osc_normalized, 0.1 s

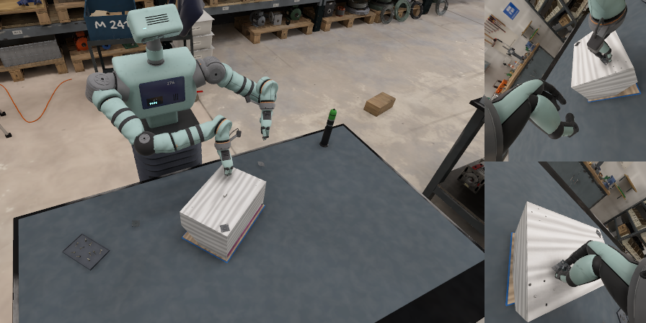R 441 149 173, -13 2 -99, 97 -19 -13, 0, tips 14 34 104, 14 46 105, 6 37 53. L 390 335 271, 0 0 -100, -94 34 0, 12, tips 14 -22 91, 15 -57 92, 5 -36 62. Base. Camera 1309 -251 1151, -64 34 -69, 43 90 5

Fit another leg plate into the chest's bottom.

[0.000, 0.000, 0.000, 0.000, 0.000, 0.000, 1.00, 0.000, -0.002, 0.007, 0.000, 0.007, 0.000, 0.000, 0.000, 0.000, 0.000, 0.000, 0.000, 0.000, 0.000, 0.000, 0.72, 0.000, 0.000, 0.000, 0.000, 0.000, 0.000, 0.000, 0.000, 0.000, 0.000, 0.000, 0.000]
